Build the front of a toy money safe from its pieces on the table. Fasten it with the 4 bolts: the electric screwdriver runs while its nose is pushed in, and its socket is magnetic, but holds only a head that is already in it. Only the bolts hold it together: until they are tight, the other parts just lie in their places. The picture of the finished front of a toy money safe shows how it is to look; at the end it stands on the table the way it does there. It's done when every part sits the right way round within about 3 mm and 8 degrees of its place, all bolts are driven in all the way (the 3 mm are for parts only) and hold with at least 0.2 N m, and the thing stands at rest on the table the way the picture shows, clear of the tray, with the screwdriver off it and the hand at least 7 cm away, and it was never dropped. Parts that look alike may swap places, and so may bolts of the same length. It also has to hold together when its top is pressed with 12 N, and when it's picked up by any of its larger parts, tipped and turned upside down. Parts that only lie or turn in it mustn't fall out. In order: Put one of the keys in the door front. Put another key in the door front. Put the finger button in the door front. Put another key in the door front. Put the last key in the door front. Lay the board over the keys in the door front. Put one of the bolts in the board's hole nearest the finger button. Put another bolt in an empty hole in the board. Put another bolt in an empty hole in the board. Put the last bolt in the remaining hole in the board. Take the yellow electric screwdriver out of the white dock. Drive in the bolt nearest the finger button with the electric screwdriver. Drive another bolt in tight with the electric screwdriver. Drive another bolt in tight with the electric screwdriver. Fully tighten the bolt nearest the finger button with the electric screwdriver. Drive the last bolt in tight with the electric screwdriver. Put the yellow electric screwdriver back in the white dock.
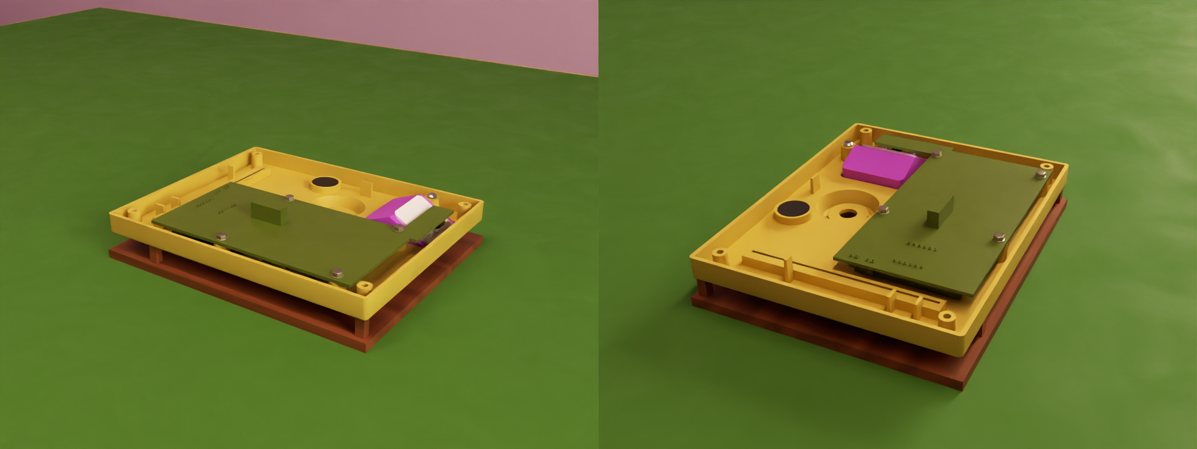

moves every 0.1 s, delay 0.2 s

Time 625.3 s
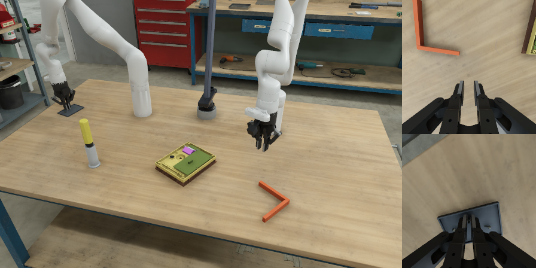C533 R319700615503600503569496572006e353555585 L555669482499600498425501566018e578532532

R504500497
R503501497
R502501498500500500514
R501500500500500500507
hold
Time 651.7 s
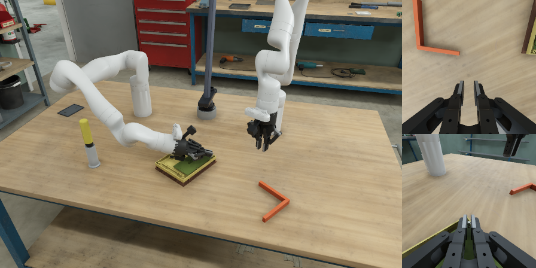C533 R507689500589541520523498403006e377613513 L555669482499600498425501566018e578532532

hold
hold
hold
hold
Re495508501
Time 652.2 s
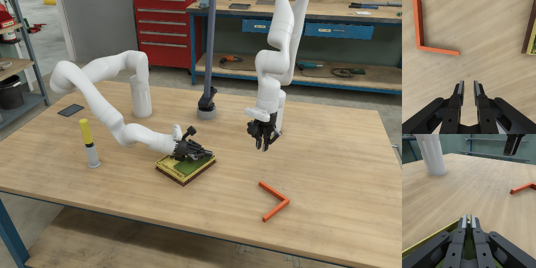C533 R507690500589541520523498403006e377614513 L555669482499600498425501566018e578532532

hold
hold
hold
hold
hold
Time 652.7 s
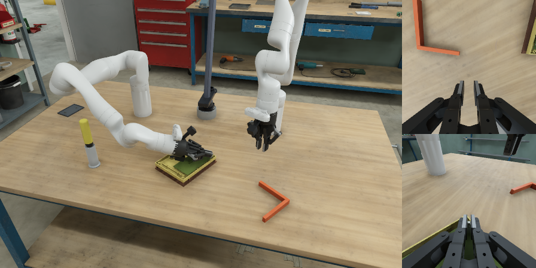C533 R507690500589541520523498403006e376616513 L555669482499600498425501566018e578532532

hold
hold
hold
hold
hold
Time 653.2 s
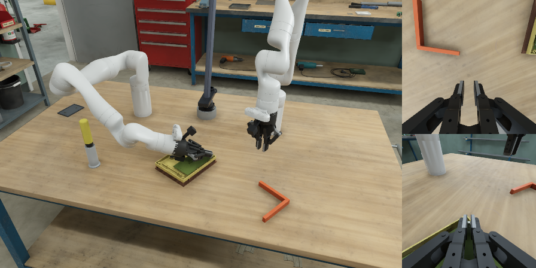C533 R507690500589541520523498403006e376616513 L555669482499600498425501566018e578532532

hold
hold
hold
hold
hold
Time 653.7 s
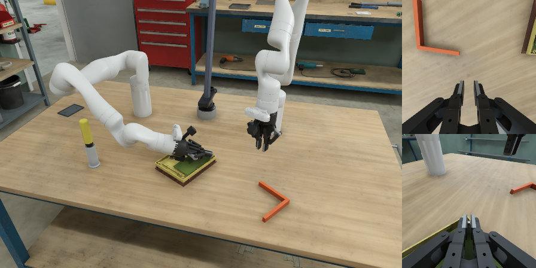C533 R507690500589541520523498403006e376616513 L555669482499600498425501566018e578532532

hold
hold
hold
hold
hold
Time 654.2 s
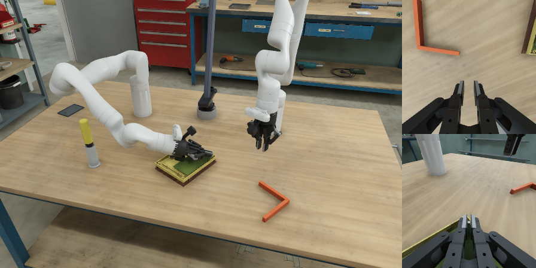C533 R507690500589541520523498403006e376616513 L555669482499600498425501566018e578532532

hold
hold
hold
hold
hold
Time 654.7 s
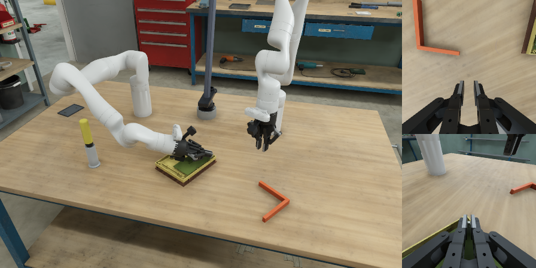C533 R507690500589541520523498403006e376616513 L555669482499600498425501566018e578532532

hold
hold
hold
hold
hold
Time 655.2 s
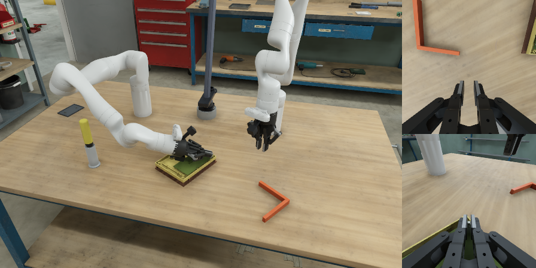C533 R507690500589541520523498403006e376616513 L555669482499600498425501566018e578532532

hold
hold
hold
hold
hold
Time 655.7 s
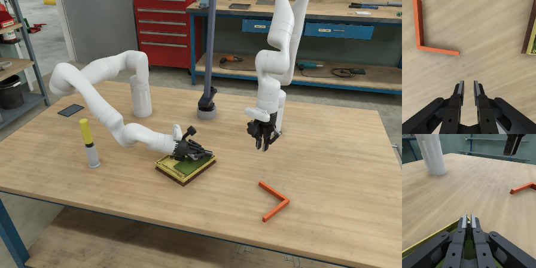C533 R507690500589541520523498403006e376616513 L555669482499600498425501566018e578532532

hold
hold
hold
hold
hold
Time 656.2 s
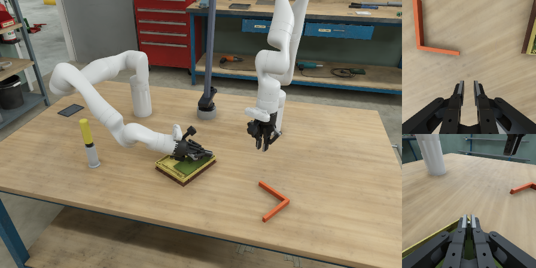C533 R507690500589541520523498403006e376616513 L555669482499600498425501566018e578532532

hold
hold
hold
hold
hold
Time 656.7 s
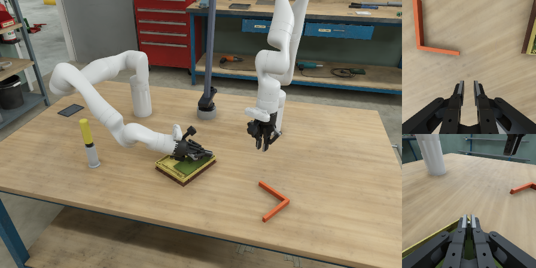C533 R507690500589541520523498403006e376616513 L555669482499600498425501566018e578532532

hold
hold
hold
hold
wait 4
R500501500
